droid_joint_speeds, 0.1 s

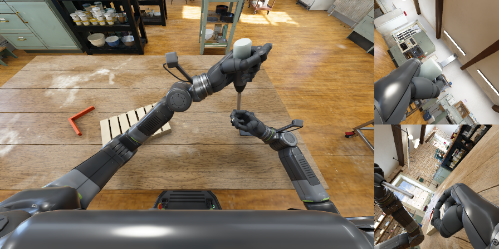R joints -5 37 -1 108 134 -54 6, 370 -169 925, -22 95 21, 97 23 0, 0, tips 18 41 106, 19 54 107, 7 45 63, -10 43 56, -22 42 51. L joints 46 6 -49 113 79 -17 63, 349 -177 1174, -49 -81 34, -87 43 -24, 0, tips 35 -63 103, 20 -35 71, 5 -34 71, -9 -29 66, -22 -28 66. Torso joints 248. Base. Head 0 53. Camera 104 -2 1323, 53 0 -85, 0 -100 0

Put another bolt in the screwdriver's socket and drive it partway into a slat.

[0.00, 0.00, 0.00, 0.00, 0.00, 0.00, 0.00, 1.00, 0.000, 0.000, 0.000, 0.000, 0.000, 0.000, 0.000, 0.000, 0.000, 0.000, 0.000, 0.000, 0.000, 0.000, 0.000, 0.05, -0.12, -0.01, -0.02, -0.57, -0.40, 0.44, 1.00, 0.000, 0.000, 0.000, 0.000, 0.000, 0.000, 0.000, 0.000, 0.000, 0.000, 0.000, 0.000, 0.000, 0.000, 0.000, 0.000, 0.000, 0.000, 0.00, 0.00, 0.00]
